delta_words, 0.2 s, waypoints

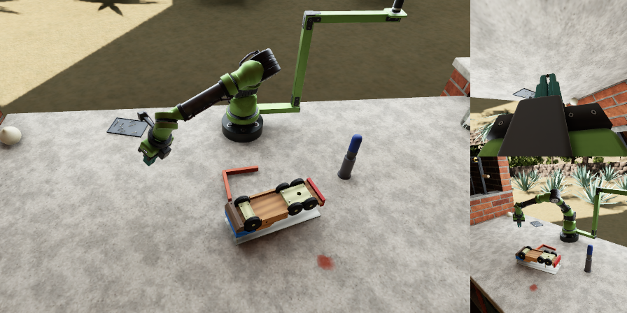R -271 788 755, -40 90 19, -57 -8 -82, 6. Camera 1685, 0 71 70, 100 -1 0

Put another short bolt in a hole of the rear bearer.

R right 42 up 3 near 36 tipnear 3 cw 1 tipright 3 close 6
